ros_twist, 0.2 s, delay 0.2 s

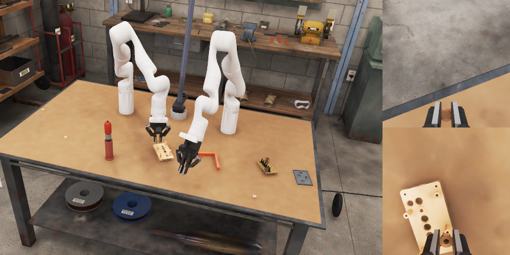R 443 5 107, -1 0 -100, 33 -95 -1, 15. L 662 199 120, 47 -17 -87, -34 -94 0, 12. Camera 1915 461 1125, -84 -16 -52, -23 97 8

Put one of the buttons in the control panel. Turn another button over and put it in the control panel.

right_twist: {linear: {x: 0.008, y: 0.076, z: -0.053}, angular: {x: 0.01, y: 0.02, z: 0.23}}
right_gripper: {position: 0.008}
left_twist: {linear: {x: 0.000, y: 0.000, z: 0.000}, angular: {x: 0.00, y: 0.00, z: 0.00}}
left_gripper: {position: 0.007}
